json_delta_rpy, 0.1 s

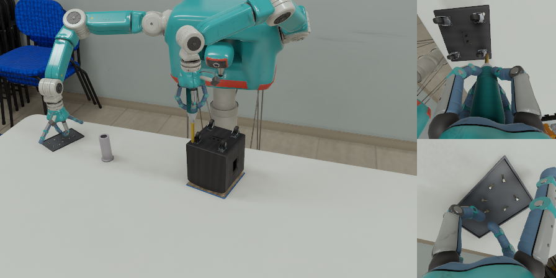R 309 -623 787, 0 0 -100, -47 -88 0, 11, tips 0 -12 111, 96 0 109, 0 12 111, -96 0 109. L 485 -21 1074, 0 0 -100, 92 39 0, 26, tips 0 20 122, 20 0 122, 0 -20 122, -21 0 122. Base. Camera 1589 264 1693, -82 -17 -55, -20 98 -1

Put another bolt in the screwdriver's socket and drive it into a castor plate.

{"right": {"position": {"x": -0.1, "y": -0.1, "z": -0.7}}, "left": {"position": {"x": 0.0, "y": -0.1, "z": -0.8}, "grip": 0.09}}
